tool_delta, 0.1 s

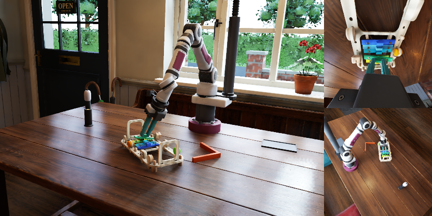R -58 400 1135, -36 91 23, -84 -21 -50, 17. Camera 471, 1 24 97, 100 -3 0

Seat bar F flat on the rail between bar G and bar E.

R501502503508500497490
